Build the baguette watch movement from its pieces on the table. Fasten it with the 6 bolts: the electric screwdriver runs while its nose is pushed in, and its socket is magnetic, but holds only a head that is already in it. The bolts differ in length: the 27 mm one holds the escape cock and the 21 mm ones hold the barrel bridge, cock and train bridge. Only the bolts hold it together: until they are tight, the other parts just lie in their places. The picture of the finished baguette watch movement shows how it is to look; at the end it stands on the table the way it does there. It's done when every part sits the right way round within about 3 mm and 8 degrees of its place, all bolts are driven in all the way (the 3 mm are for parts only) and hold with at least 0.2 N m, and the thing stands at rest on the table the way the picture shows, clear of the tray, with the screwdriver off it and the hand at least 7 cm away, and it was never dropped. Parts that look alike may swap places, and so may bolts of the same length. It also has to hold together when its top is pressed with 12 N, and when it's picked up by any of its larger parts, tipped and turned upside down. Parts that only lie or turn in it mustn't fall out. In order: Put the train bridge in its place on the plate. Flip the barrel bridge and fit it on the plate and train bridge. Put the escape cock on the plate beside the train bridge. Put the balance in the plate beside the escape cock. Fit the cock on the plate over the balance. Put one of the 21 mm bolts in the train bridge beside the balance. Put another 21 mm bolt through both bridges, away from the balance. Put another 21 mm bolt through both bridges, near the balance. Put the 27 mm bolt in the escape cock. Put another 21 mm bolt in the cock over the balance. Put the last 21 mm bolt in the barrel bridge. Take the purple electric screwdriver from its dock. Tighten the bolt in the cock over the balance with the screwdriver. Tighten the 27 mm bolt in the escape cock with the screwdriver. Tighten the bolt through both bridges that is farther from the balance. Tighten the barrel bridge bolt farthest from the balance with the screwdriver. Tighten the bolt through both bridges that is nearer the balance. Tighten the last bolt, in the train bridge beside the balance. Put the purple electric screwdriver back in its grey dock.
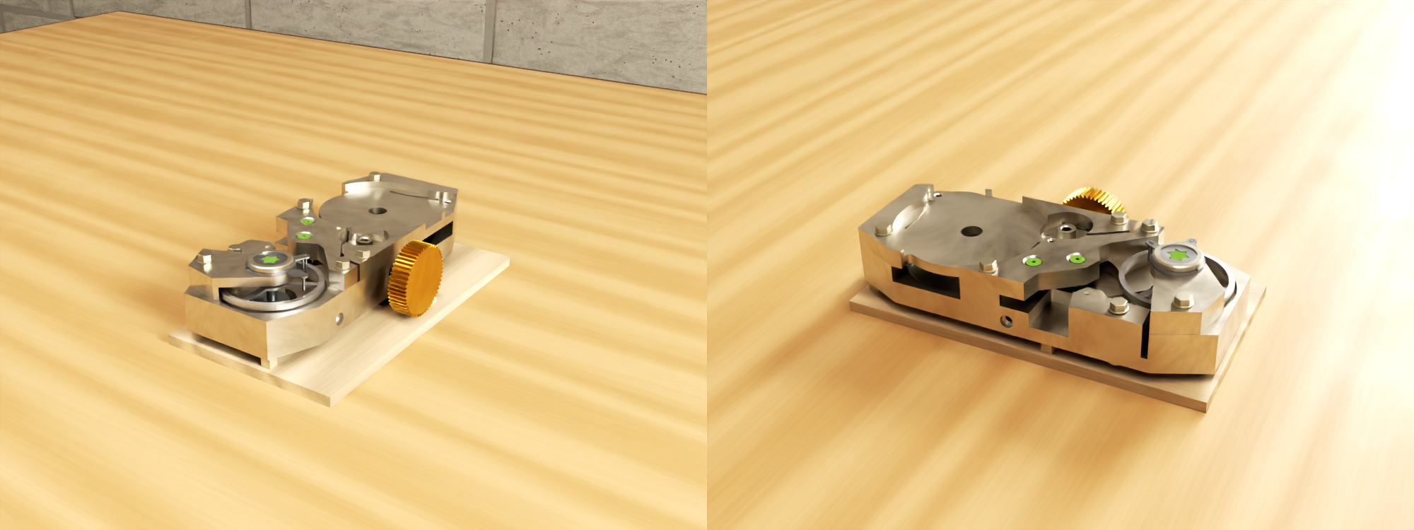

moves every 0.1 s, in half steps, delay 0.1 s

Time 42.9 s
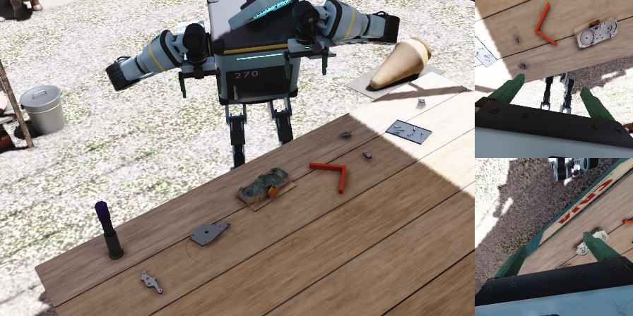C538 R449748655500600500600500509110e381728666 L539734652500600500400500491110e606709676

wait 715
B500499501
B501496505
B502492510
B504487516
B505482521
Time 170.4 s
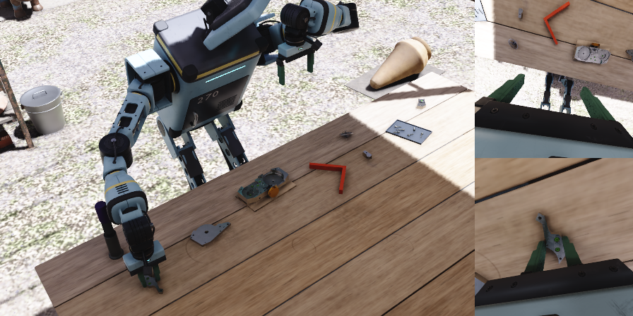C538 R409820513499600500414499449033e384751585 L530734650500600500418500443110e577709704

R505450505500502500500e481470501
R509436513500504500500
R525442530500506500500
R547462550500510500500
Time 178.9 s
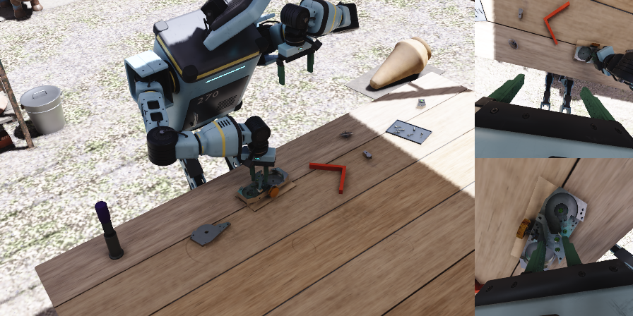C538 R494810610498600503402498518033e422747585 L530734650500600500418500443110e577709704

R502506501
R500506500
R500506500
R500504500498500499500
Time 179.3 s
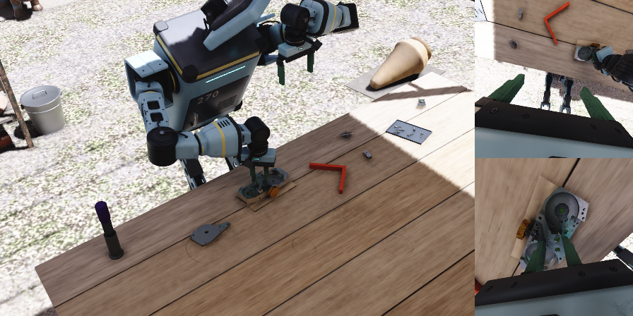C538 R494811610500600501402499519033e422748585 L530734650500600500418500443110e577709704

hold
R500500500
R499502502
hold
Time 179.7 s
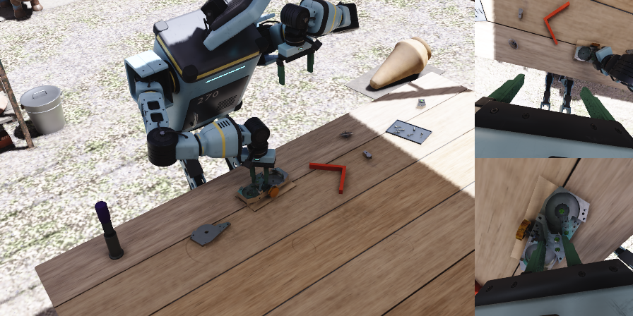C538 R494812610500600500402500519033e422748585 L530734650500600500418500443110e577709704

R500502500
hold
hold
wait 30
R500500500500500500514
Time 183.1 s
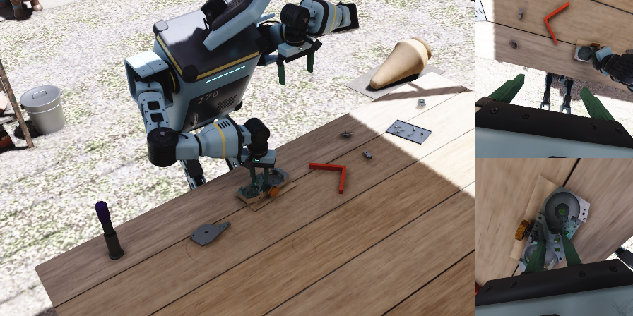C538 R494812610500600500402500519033e422748585 L530734650500600500418500443110e577709704

R500500500500500500512
hold
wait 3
R500498500
R500486500500500500505
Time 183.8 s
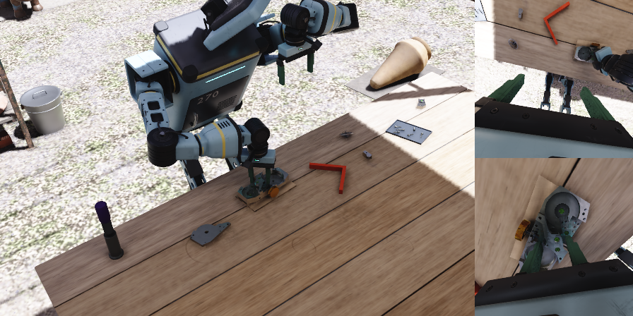C538 R494812610500600500402500519045e422748585 L530734650500600500418500443110e577709704

R500470500500500500514
R498456499
R498452499500500500510
R500460500
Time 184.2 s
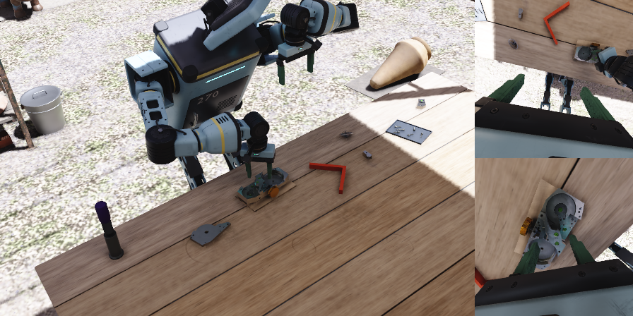C538 R494804610500600500402500519069e421744584 L530734650500600500418500443110e577709704

R502472501e500480500
R502486501
hold
hold
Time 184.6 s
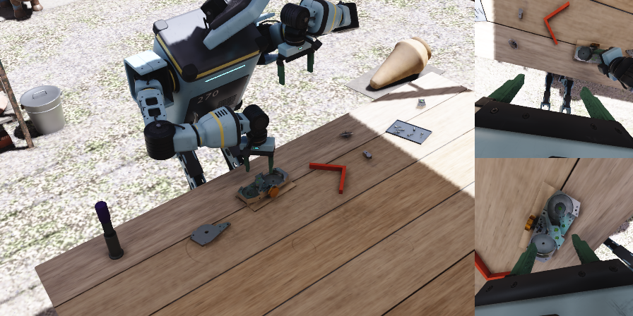C538 R494800610500600500402500519069e422742584 L530734650500600500418500443110e577709704

hold
hold
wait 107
B500495500
B500487500
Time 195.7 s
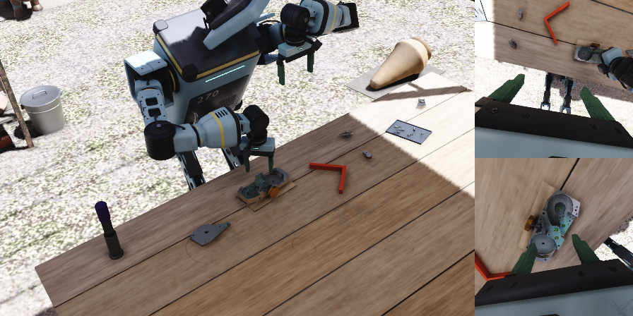C538 R494800610500600500402500519069e421742584 L530734650500600500418500443110e576709704

B500480500
R495500497 B500478500
B499481500
B499490500
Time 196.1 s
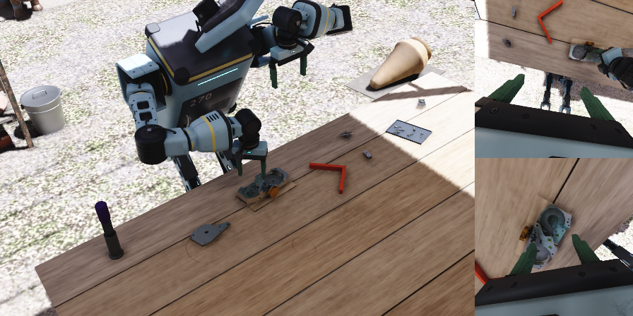C538 R486800605500600501402500519069e414742579 L522734645500600500418500443110e569709699

hold
hold
hold
hold
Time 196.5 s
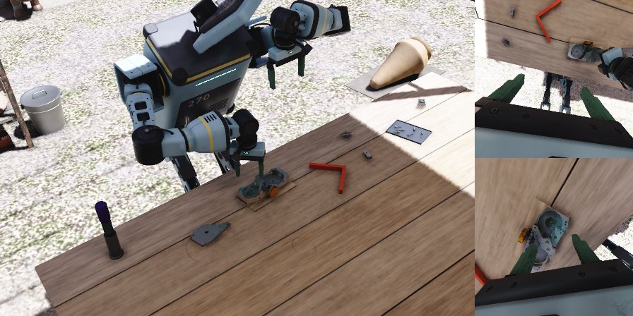C538 R486800605500600500402500519069e413742579 L522734645500600500418500443110e569709699

hold
hold
hold
hold
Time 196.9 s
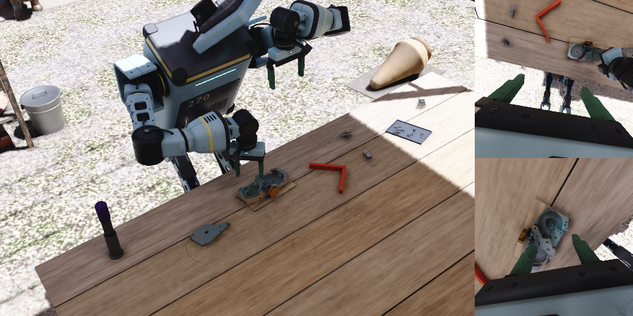C538 R486800605500600500402500519069e413742579 L522734645500600500418500443110e569709699

hold
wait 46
R495500495500496500503
R486502484500488500500
R474504472500480500507
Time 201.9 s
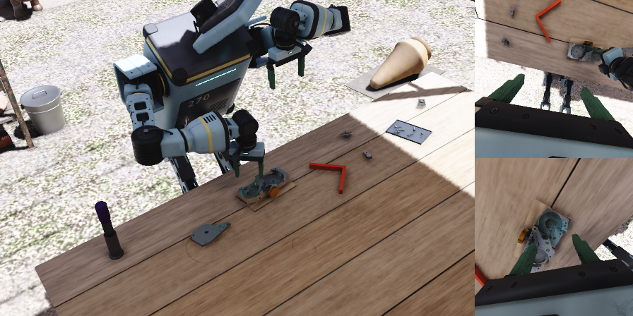C538 R485800603500600500401500515072e411742578 L522734645500600500418500443110e569709699

R463506459500474500500
R459506452500468500505
R455506451500464500500
R455506451500464500505
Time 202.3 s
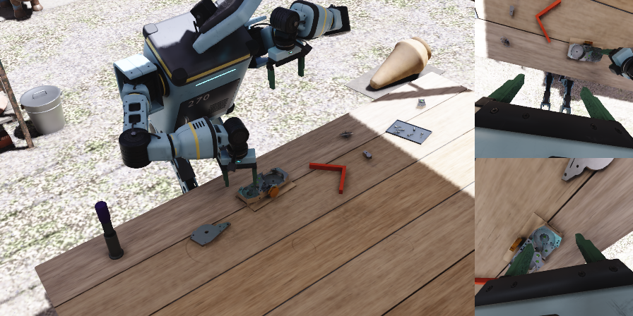C538 R476801593500600501400500491082e400742577 L522734645500600500418500443110e569709699

R455506451500466500500
R454506448500466500505
R454504448498464501500
R454506448498464501505e456492503
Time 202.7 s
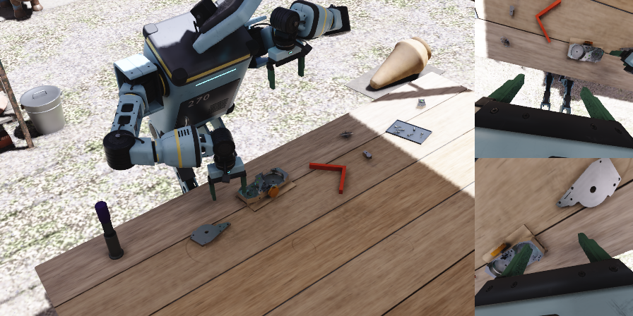C538 R466803582500600500406500465092e389743577 L522734645500600500418500443110e569709699

R453508450500466500500
R453506450500466500506
R455506451500464500500
R455508451500464500505
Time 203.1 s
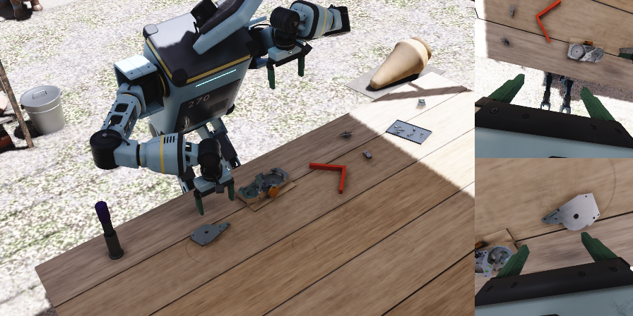C538 R456804571500600500419500441103e379742578 L522734645500600500418500443110e569709699

R456506449500466500500
R461506454499470502500
R470506465499478502500
R481504478500486500500
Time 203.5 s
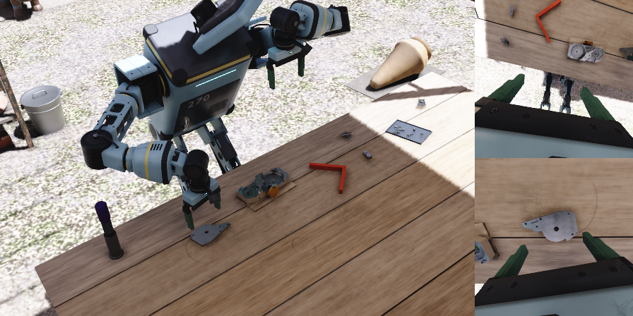C538 R447806561499600501434500425108e373743580 L522734645500600500418500443110e569709699

R491500489
R497500497500498500500
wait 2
R502500501
hold
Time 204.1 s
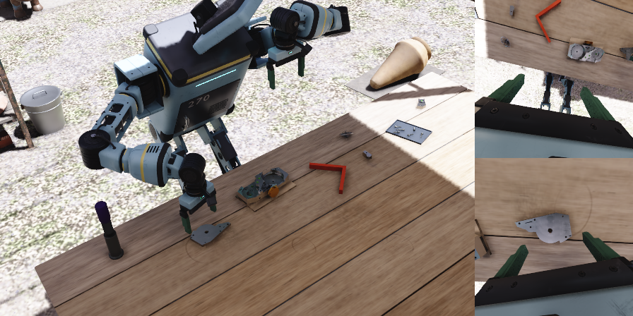C538 R446806560499600501437500423108e372743580 L522734645500600500418500443110e569709699

hold
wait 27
R500506500
R500520500498500499500
R500534500498500499495e502506501
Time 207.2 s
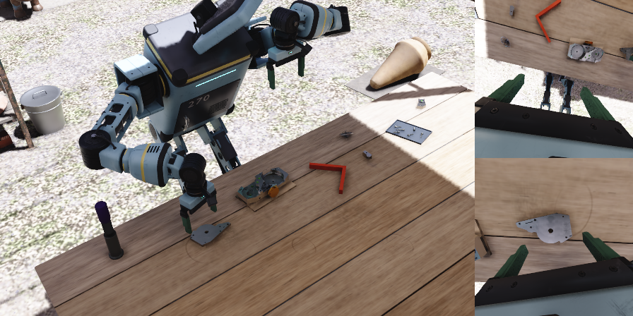C538 R446807560500600500437500423108e373744580 L522734645500600500418500443110e569709699

R499540502
R502538501498500499493
R500536500
R500530500
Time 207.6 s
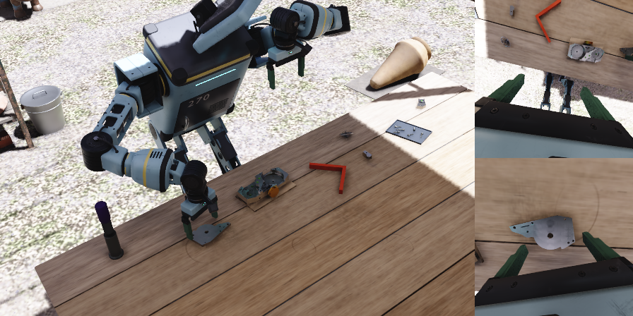C538 R446815560500600499437499423108e373746580 L522734645500600500418500443110e569709699

R500524500500500500504
R500520500
R500514500
hold
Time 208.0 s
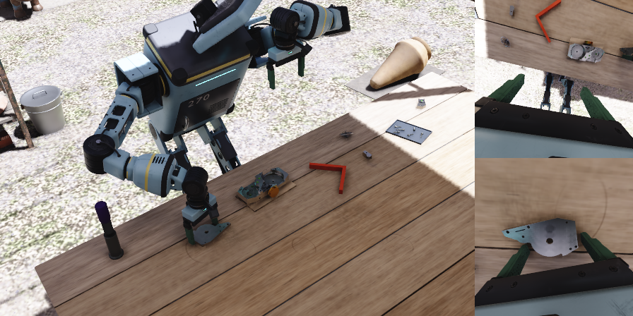C538 R446820560499600499437499423101e374748580 L522734645500600500418500443110e569709699

R500502500
R500500500500500500460
R500500500500500500460
R500500500500500500460
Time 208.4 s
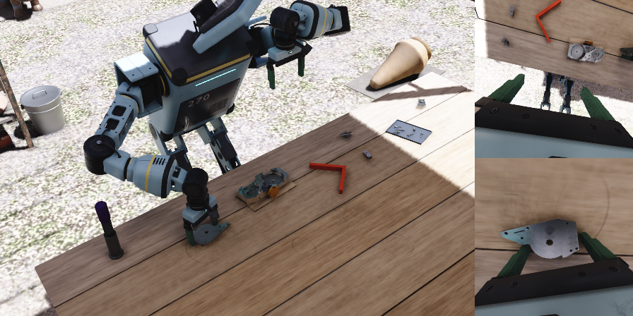C538 R446821560499600499437499423090e374748580 L522734645500600500418500443110e569709699

R500500500500500500490
R500500500500500500490
R500500500500500500490
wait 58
R500496500 L500502500499502502500
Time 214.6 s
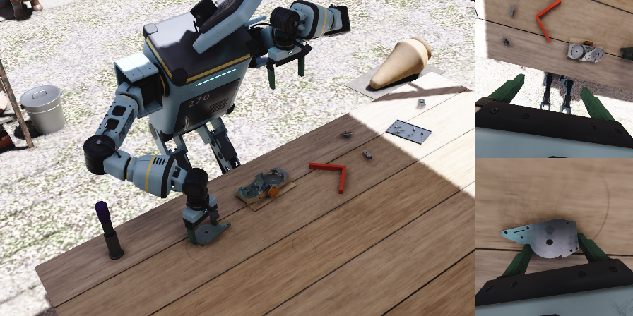C538 R446821560499600499437499422088e374748580 L522734645500600500418500443110e569709699

R500482500 L497508495497504505500e505498512
R502464501 L496514491491508510500e509500521
R509442506503504495500 L495518486487514517500
R515428514507508489500 L496522484484518522500
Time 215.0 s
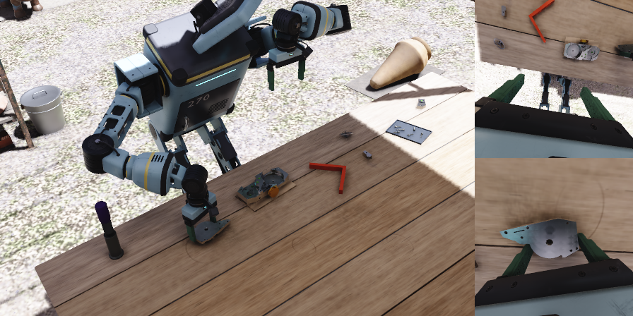C538 R447814561501600500436501423088e373746580 L521737643492600495414490449110e571711702

R526434519511510482500e487476503 L495524482482520522500
R531452529516514478500 L492526483480520521497
R534464534521516475500 L492526483478518521500
R536472537521516475500 L494524484478518521497
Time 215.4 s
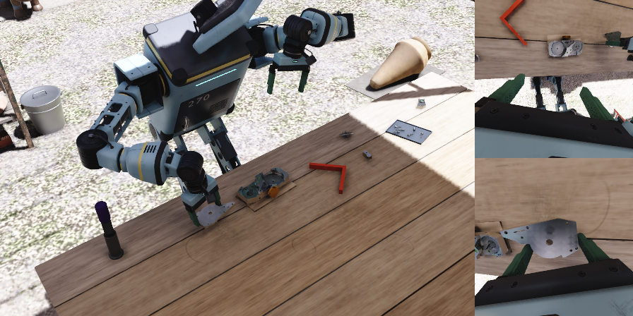C538 R453803567517598512430520431088e370743581 L520743639474595482411469465107e576721706

R536474537521516477500 L495522482478518521500
R536474535523516477500 L496524482478518521500e515542529
R534474534523514475500e488506505 L496524482476516518500
R534474534523514477500 L494522484474516518500e512546526
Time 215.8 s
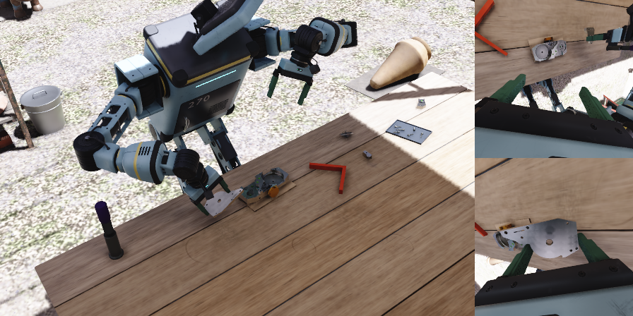C538 R461798575536590525428544445088e367746582 L519748635457586471414451484106e579730712

R536470535523514477500e490504506 L494520484474516518503
R533478538527514478500 L498526485474514518500
R535468532525514478500 L496520482473514517494
R532474536526512480500 L496526484473514517500
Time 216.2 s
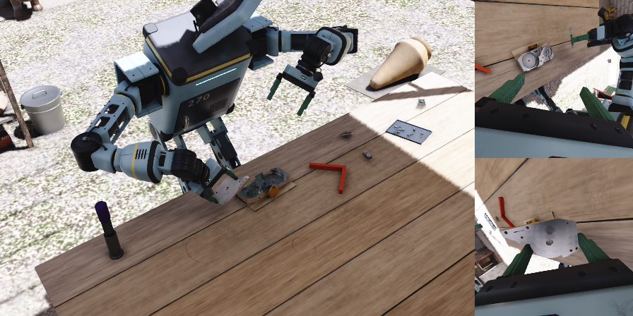C538 R469792582553577536432564464088e365748583 L517753631442572461421439506103e581740718

R532468534527512478500 L496520482471512517500
R532470534529510479500 L496520484471512517500
R534470534529510479500 L496520484471512515500
R536470535528508481500 L496520484471510515500
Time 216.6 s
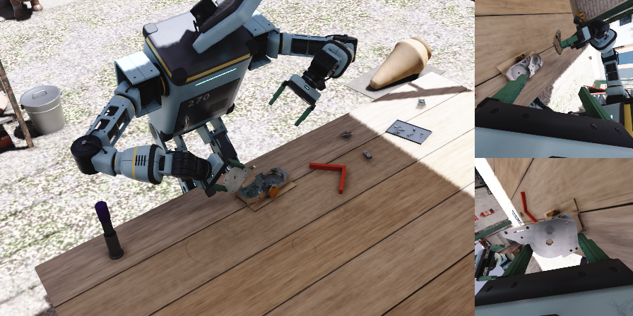C538 R476785590567559545441579484088e364751583 L516757628430554453430434528103e581751723

R535470532530508481500 L495520486471510515503
R533470532530508481500 L497522487469508514497
R531470531530506481500 L497520487467506514500
R531470531530506481500 L498520485467506514493
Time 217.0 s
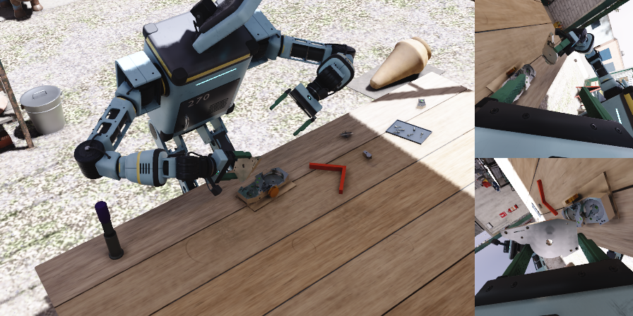C538 R484779597576537552452588507088e366757584 L516762624422534448440435547100e578763726

R531470531530506481500e510526503 L498520485469506514500
R531468531530504481500 L498520485469504514500
R534468534531502484500 L500520485467502514500
R540468538529502483500 L499518487470502513500
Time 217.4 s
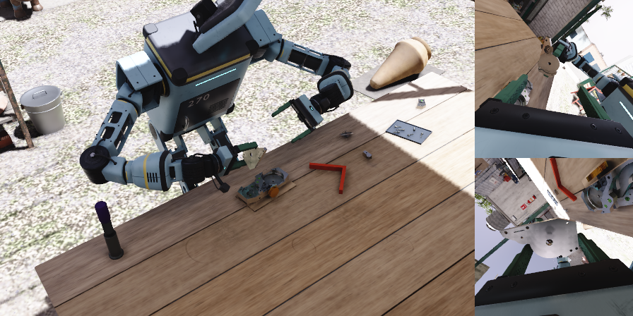C538 R491772604582514556465589529088e370764585 L515766621418512445449443564099e573777726

R545476539525500486500 L498514491477502510500
R548484536517500490500 L500510494484500506500
R540490527 L499506496491500504500
R528494520
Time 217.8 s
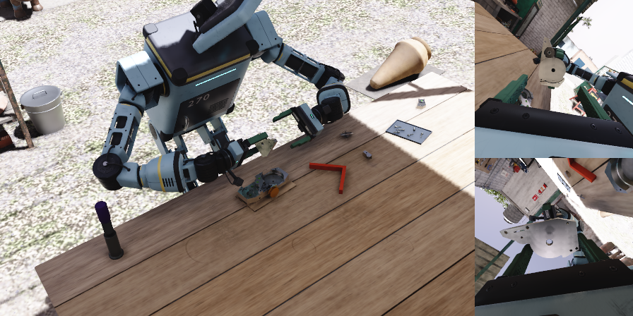C538 R501768612583501556471586541088e378770585 L515768619417500444452450572099e568785725

R514498510501500498500
hold
hold
hold
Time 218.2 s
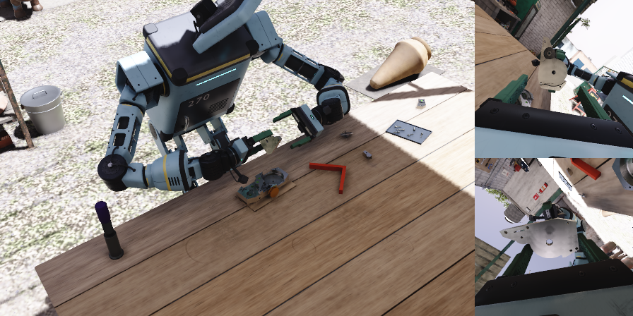C538 R503768613583500556471586541088e380771585 L515769619417500445452450572099e568785725

R499498502
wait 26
L495500497500500500496
L486498490
L478498484502500499493
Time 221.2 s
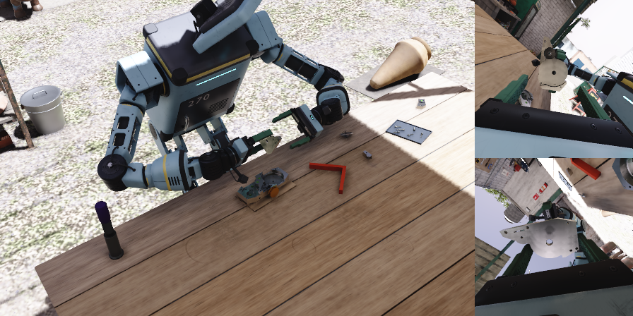C538 R503768613583500556471586541088e380771584 L514768618417500445452450572095e568785724

L473498478e502494478
L471498478502498501500
R500498500 L471498478502498501500
L474498481502500501497
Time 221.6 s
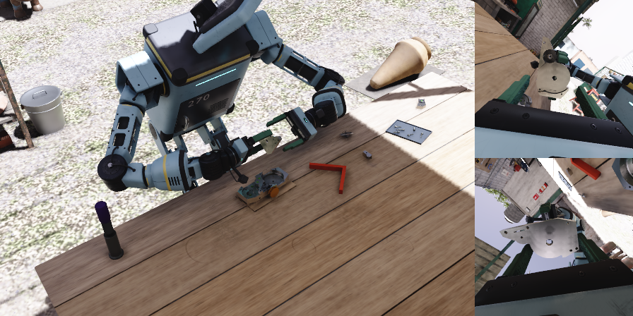C538 R503768613583500556471586541088e380771584 L508768614417501444452448571091e567784719

L479500484
L482500489
L484500490
L488500492
